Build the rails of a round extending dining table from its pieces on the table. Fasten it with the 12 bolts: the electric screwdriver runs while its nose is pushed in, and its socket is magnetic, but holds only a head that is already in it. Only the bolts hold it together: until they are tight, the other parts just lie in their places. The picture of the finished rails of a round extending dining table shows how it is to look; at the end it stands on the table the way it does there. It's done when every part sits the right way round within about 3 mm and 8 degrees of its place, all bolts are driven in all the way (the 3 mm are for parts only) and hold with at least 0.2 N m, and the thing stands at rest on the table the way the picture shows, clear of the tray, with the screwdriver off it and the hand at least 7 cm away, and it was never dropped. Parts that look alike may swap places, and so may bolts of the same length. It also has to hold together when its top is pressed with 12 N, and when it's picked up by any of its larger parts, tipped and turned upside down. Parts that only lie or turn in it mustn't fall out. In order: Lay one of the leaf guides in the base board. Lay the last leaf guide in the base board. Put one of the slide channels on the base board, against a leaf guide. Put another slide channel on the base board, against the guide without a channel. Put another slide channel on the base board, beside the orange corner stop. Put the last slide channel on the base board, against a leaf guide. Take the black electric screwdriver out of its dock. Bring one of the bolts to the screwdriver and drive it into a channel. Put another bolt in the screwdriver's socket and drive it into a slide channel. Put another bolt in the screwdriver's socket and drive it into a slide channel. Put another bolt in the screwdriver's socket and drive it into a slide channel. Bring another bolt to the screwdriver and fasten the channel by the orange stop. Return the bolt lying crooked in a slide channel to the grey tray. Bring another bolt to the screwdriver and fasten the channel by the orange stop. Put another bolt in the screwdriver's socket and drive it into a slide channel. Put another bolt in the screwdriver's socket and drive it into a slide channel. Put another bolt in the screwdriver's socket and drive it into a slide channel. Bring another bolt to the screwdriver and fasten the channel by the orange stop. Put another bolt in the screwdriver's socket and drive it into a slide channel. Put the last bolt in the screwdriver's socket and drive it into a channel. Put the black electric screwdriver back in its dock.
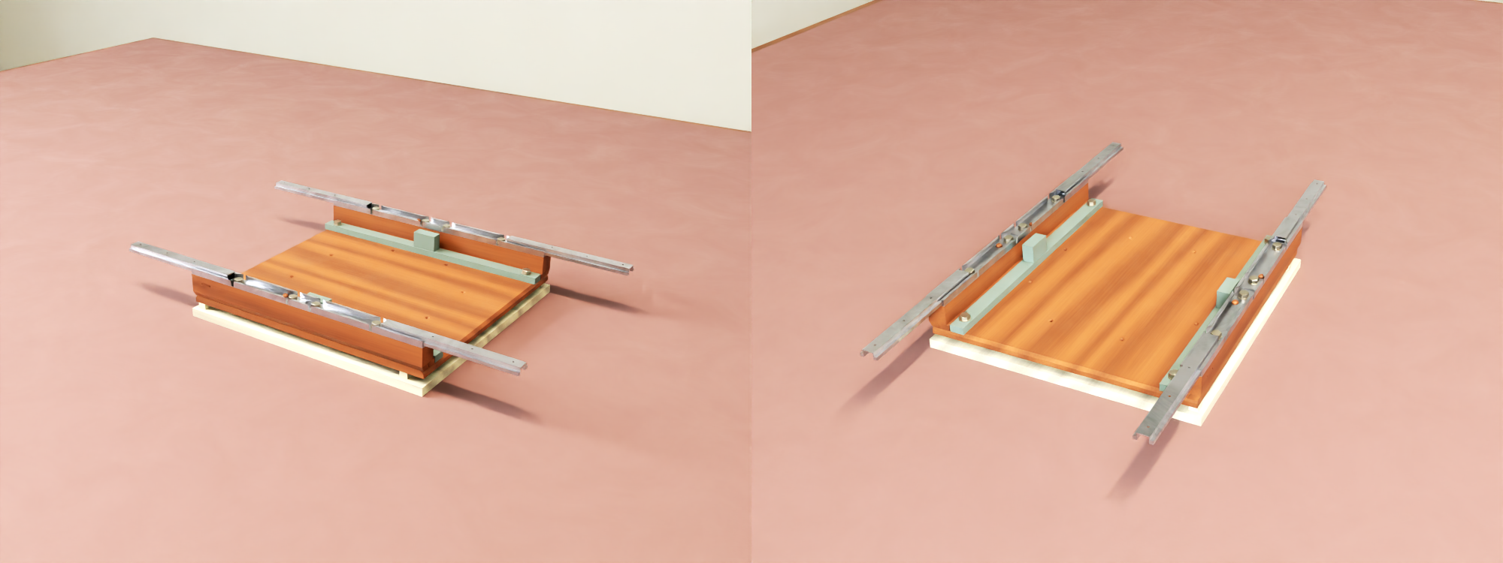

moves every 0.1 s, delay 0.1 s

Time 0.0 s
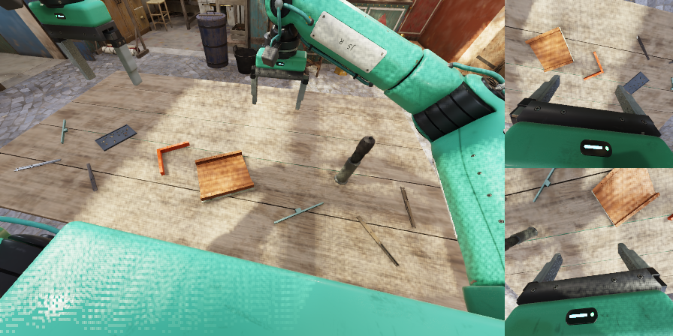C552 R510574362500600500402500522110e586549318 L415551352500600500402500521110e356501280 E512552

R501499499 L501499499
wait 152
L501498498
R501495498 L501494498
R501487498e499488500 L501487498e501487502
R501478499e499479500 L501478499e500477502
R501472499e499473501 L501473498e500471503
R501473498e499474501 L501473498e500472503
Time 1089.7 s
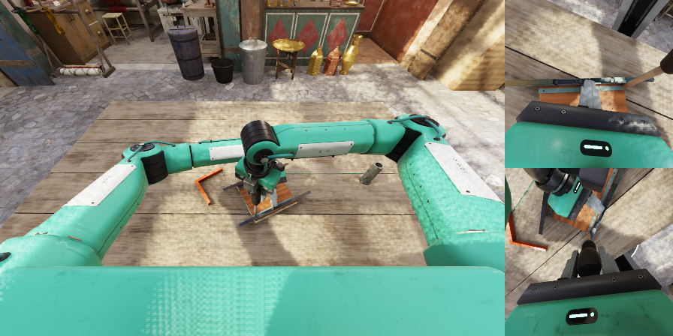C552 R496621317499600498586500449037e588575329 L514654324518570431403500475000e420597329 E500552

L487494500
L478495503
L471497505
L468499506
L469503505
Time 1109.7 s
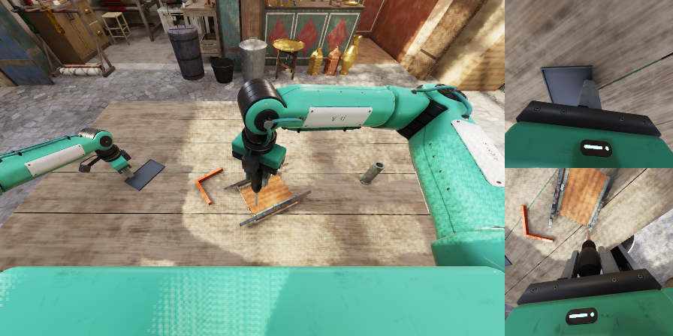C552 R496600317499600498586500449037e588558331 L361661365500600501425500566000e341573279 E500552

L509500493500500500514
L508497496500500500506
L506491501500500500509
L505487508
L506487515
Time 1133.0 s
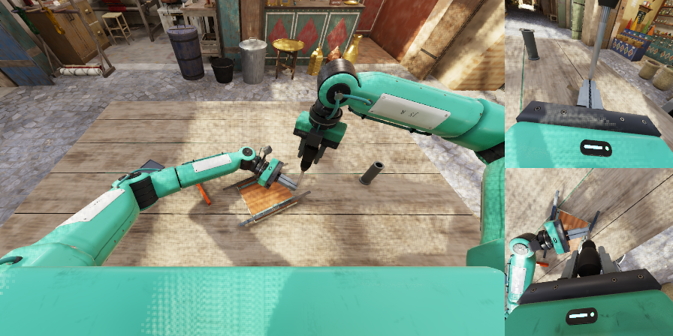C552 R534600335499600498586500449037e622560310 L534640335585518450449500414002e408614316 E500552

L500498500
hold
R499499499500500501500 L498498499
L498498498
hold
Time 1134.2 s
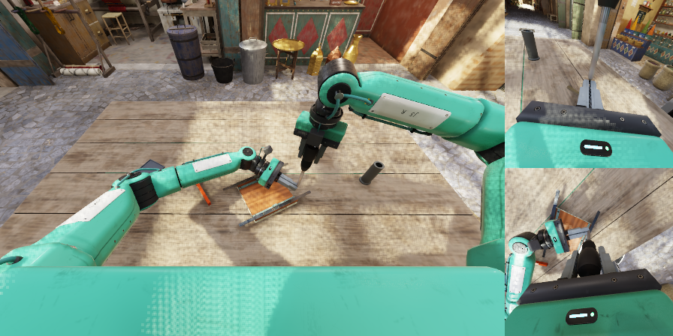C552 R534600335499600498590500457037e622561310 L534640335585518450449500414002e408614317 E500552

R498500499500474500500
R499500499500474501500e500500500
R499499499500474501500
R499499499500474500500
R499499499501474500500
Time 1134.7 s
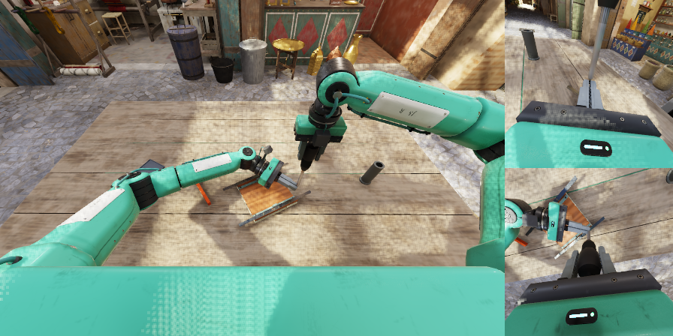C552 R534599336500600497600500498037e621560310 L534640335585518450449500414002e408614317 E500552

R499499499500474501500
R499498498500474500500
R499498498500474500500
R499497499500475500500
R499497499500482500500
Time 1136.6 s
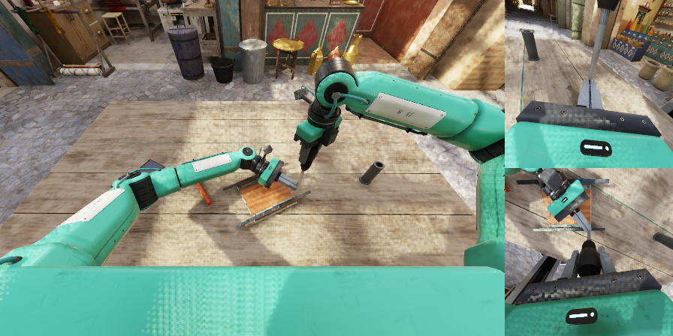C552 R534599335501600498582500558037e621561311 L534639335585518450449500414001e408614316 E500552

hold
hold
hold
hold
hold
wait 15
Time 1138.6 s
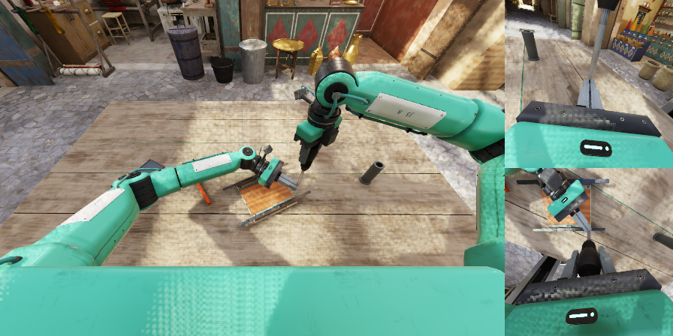C552 R534599335501600498582500558037e621561311 L534639335585518450449500414001e408614317 E500552

hold
hold
hold
hold
hold
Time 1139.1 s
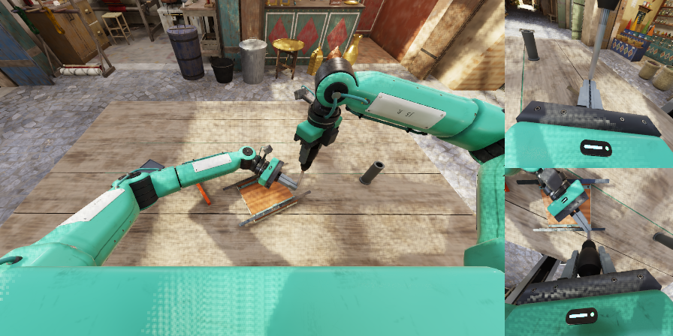C552 R534599335501600498582500558037e621561311 L534639335585518450449500414001e408614317 E500552

hold
hold
hold
hold
L499500499500500500514
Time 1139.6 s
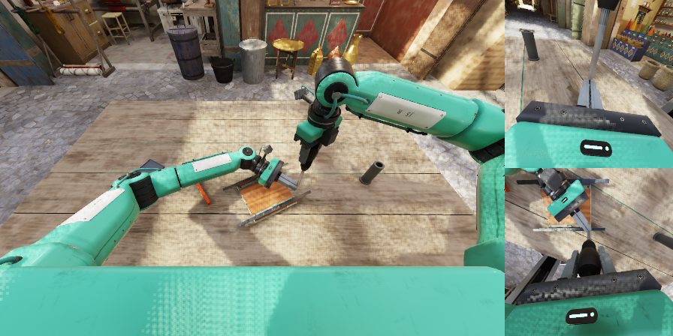C552 R534599335501600498582500558037e621561311 L534639335585518450449500414001e408614317 E500552

L499500499500500500510
hold
hold
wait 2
L498498500
L490496504
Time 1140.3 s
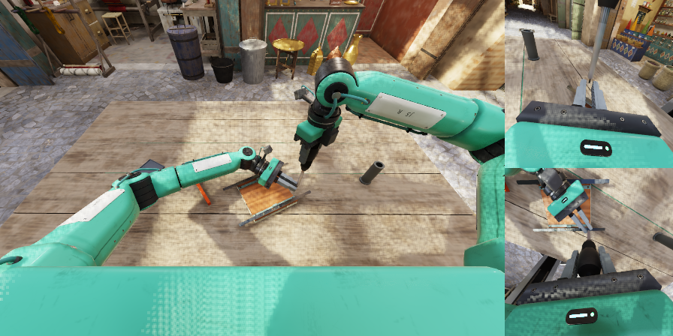C552 R534599335501600498582500558037e621561311 L534640335585518450449500414011e408614316 E500552

L482497509501500502503
L479504511506500510500
R499500499 L481513509511500519492e488465517
R499509499 L486521507514500525500
R500519499 L490526505516500527491
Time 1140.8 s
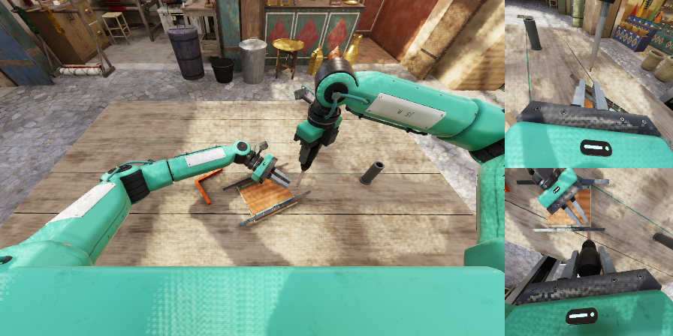C552 R534600335501600498582500558037e621562311 L527642339581533452449500414009e403607320 E500552

R500528499 L492526503515500525500
R500531498 L493523502512500520500e513466517
R499527498501500500500 L495522500507500512500
R498521498 L498519499
R498512498 L498515499
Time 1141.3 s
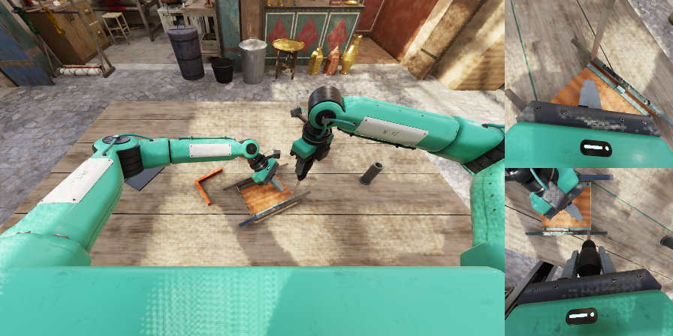C552 R534614335501600499582500558037e621569309 L523656341561570464449500414000e406589329 E500552

R498504499 L498509500
R499500499
hold
hold
hold
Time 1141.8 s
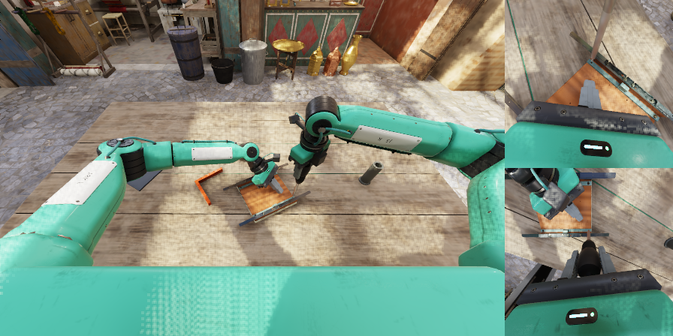C552 R533618336501600499582500558037e621571310 L523659342561570464449500414000e407592329 E500552

hold
hold
hold
hold
hold
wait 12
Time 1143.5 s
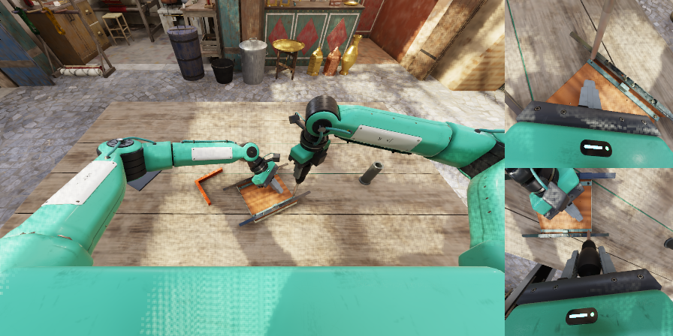C552 R533618336501600499582500558037e621571310 L523659342561570464449500414000e407592329 E500552

hold
hold
hold
hold
hold
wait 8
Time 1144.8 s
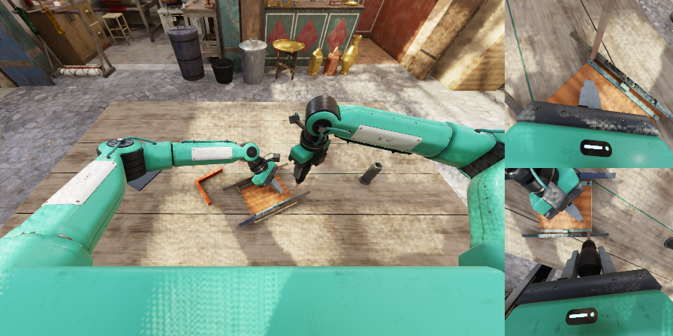C552 R533618336501600499582500558037e621571310 L523659342561570464449500414000e407592329 E500552

hold
hold
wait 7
R500500500
R500504499
R500505499
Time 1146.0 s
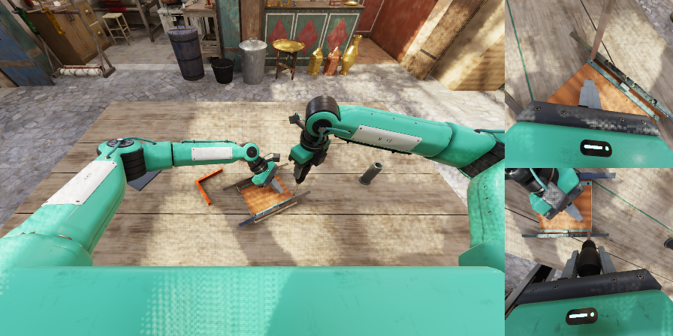C552 R534619336501600499582500558037e621571310 L523659342561570464449500414000e407592329 E500552

R499501499
hold
R499498499
R499500499
R500501499
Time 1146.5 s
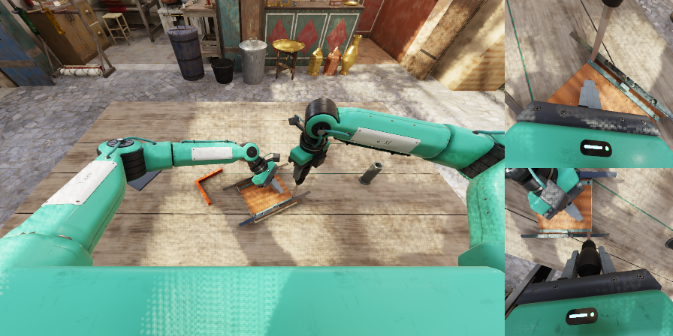C552 R533620335501600499582500558037e622572309 L523659342561570464449500414000e407592329 E500552

hold
hold
R501499500
R501500501
R500500501
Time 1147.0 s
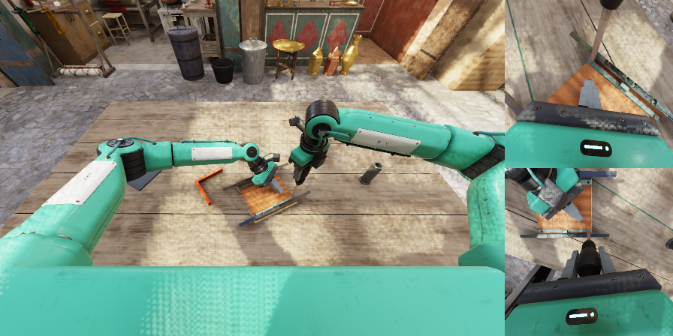C552 R534620335501600499582500558037e622572309 L523659342561570464449500414000e407592329 E500552

R499500501
R498500500
hold
R498500499
R498500498
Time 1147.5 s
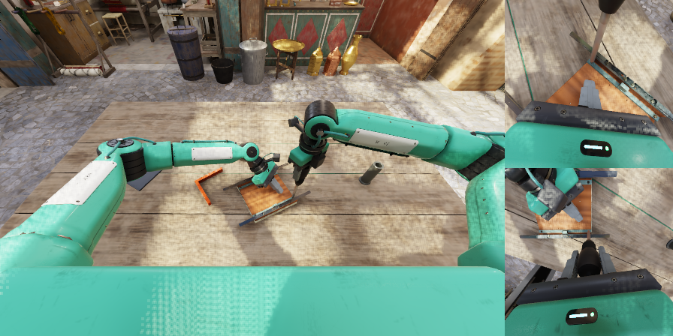C552 R533621336501600499582500558037e621572309 L523659342561570464449500414000e407592329 E500552

R499500498
R500499498
R501499498
R501500499
R501500500
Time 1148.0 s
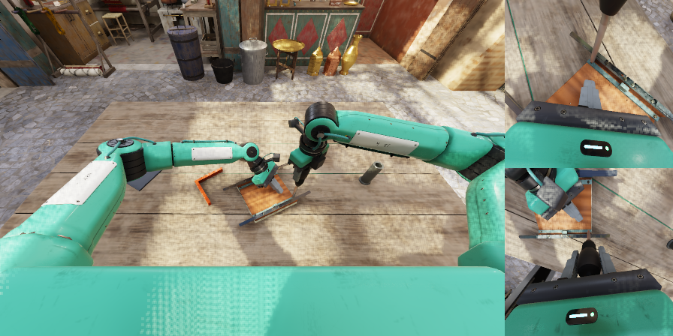C552 R534622335501600499582500558037e622573309 L523659342561570464449500414000e407592329 E500552

R500500501
R499500500
hold
hold
hold
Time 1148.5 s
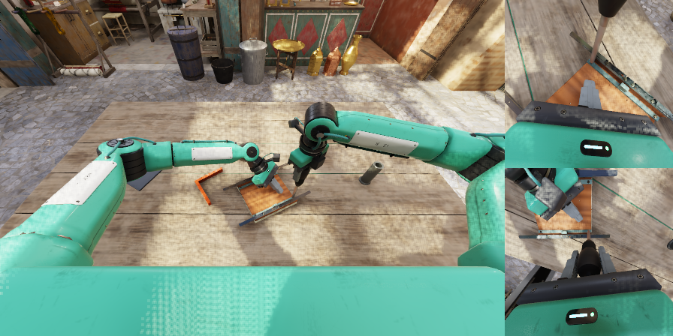C552 R534622335501600499582500558037e622573309 L523659342561570464449500414000e407592329 E500552

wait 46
R499502500
R499504500
R499504500
R500503500
hold
R500503499
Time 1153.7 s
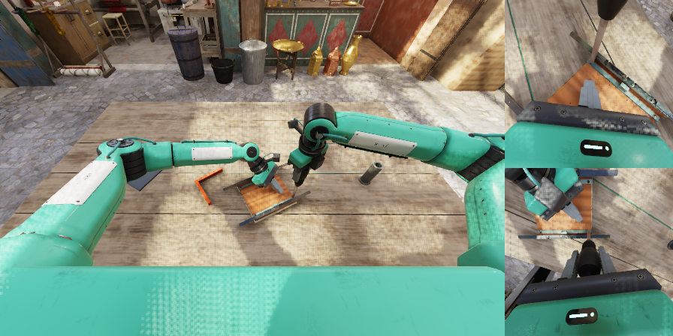C552 R534623336501600499582500558037e622573309 L523659342561570464449500414000e407592329 E500552

R500503499500500500500
hold
hold
R499503500
hold
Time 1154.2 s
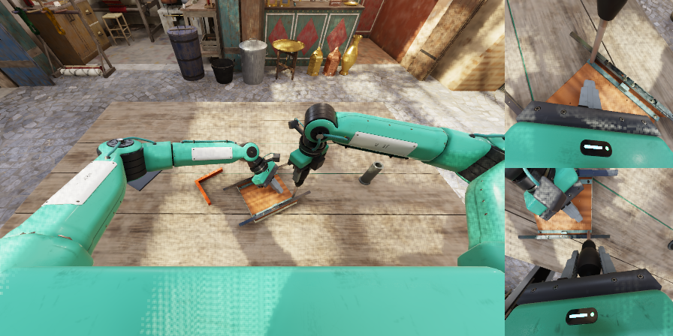C552 R534623336501600499582500558037e622573309 L523659342562570464449500414000e407592329 E500552

hold
R500503499
hold
hold
R499503500
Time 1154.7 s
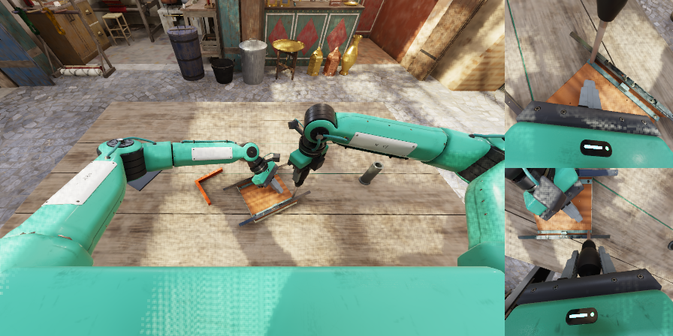C552 R534623336501600499582500558037e622574309 L523659342561570464449500414000e407592329 E500552

hold
hold
R500503499
hold
hold
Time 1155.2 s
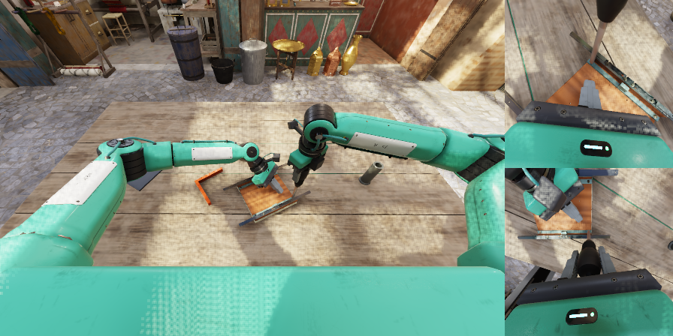C552 R534623336501600499582500558037e622574309 L523659342562570464449500414000e407592329 E500552

R500503500
hold
hold
R499503499
hold
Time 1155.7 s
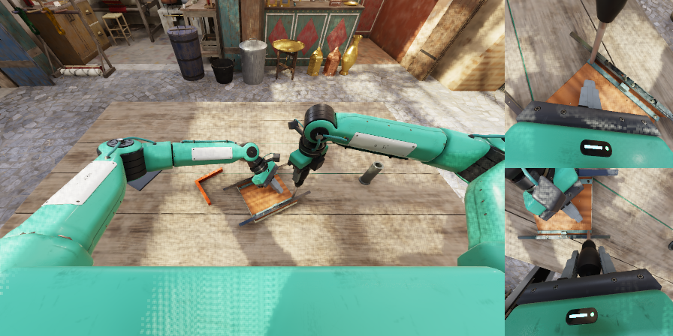C552 R534623336501600499582500558037e622574309 L523659342562570464449500414000e407592329 E500552

hold
R500503500
hold
hold
hold
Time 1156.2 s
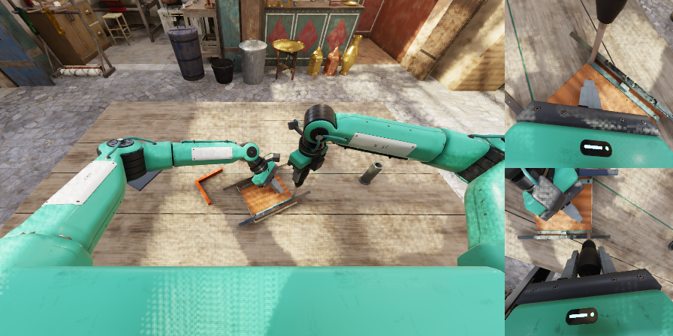C552 R534624336501600499582500558037e622574309 L523659342562570464449500414000e407592329 E500552

R499503499
hold
hold
R500503500
hold
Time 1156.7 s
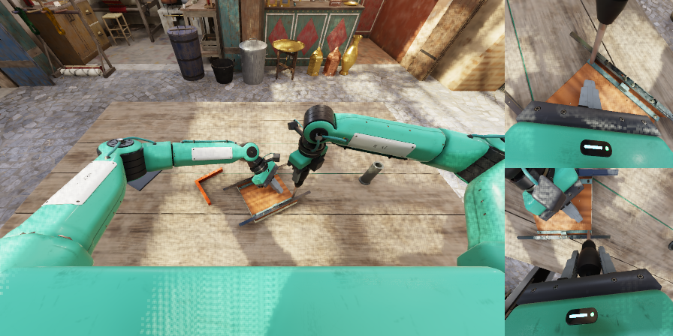C552 R534624336501600499582500558037e622574309 L523659342562570464449500414000e407592329 E500552

hold
hold
R500504499
hold
hold
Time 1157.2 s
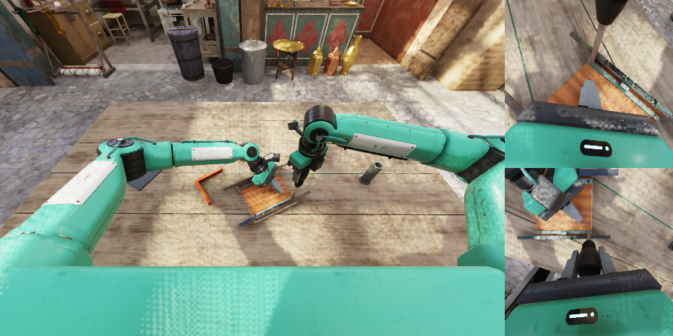C552 R534624336501600499581500558037e622574309 L523659342562570464449500414000e407592329 E500552

hold
hold
hold
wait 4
Re490552492
hold
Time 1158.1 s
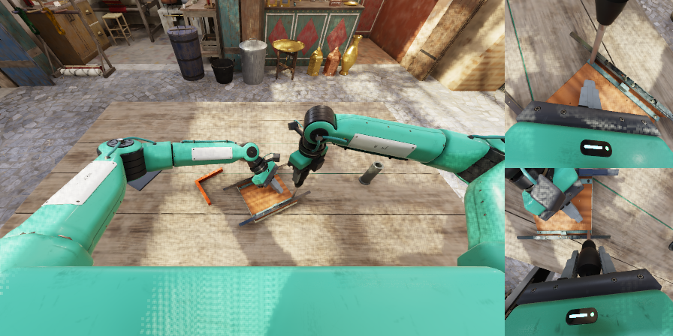C552 R534624336501600499582500558037e622574309 L523659342562570464449500414000e407592329 E500552

hold
R500503500
hold
hold
hold
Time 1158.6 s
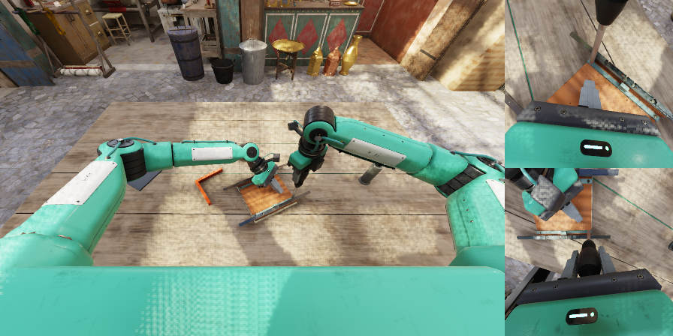C552 R534624336501600499582500558037e619587307 L523659342562570464449500414000e407592329 E500552

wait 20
R500499500e501496501
R500494500e502490503
R500491500e502487503
R500486499e501485504
R500474499e501478506
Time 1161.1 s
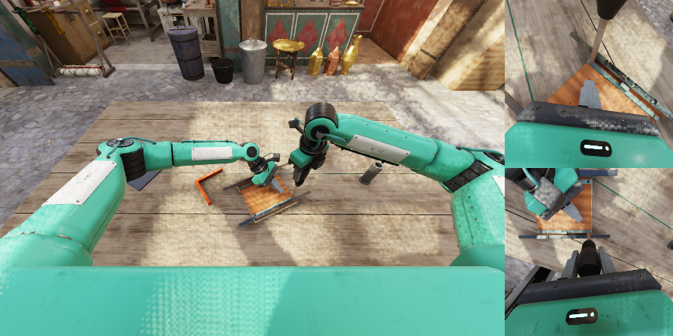C552 R534621335501600499582500558037e620582308 L523659342561570464449500414000e407592328 E500552

R499466499e501469508
R500457500e502459508 L498499499
R503454501500501500500e503458505 L497492500
R511455503500505500500e507464497 L492482502500500500500e492490501
R522459505500510500500e515464488 L487474505
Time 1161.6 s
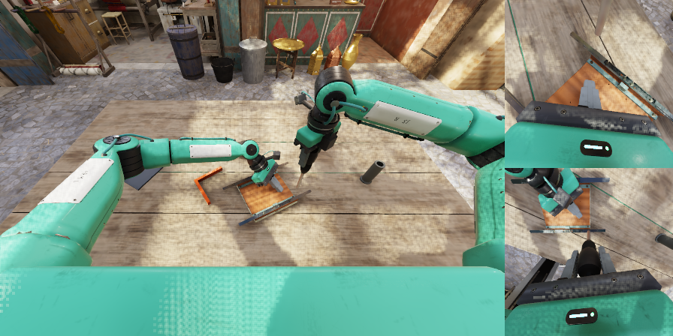C552 R535600335501600499582500557037e621564310 L522655341561571464449500414000e406589328 E500552

R536471509500515500500 L480473510
R548485513500518500500 L476479512
R554492515500520500500e528497467 L478484512
R555494515500522499500 L483488508501501500500
R554495514500522499500 L482492503506506499500
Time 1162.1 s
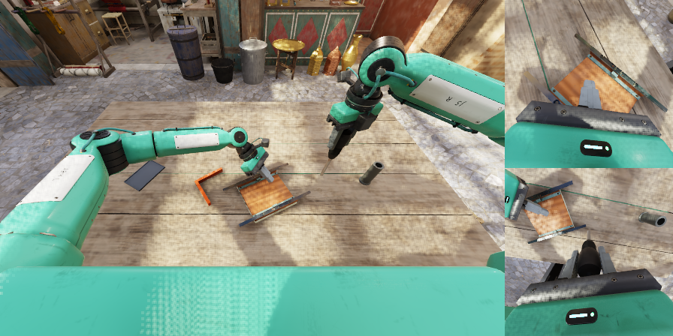C552 R558592342500600498596501529037e634557297 L512646347561571464449500414000e397584328 E500552

R553495515500521500500 L475494500513512499500
R553495515500521500500 L464494499521520500500
R554495516500521499500 L453492499526527501500e472479492
R554495515500521499500 L446491499528533501500
R555496514500521499500 L444490499528536502500
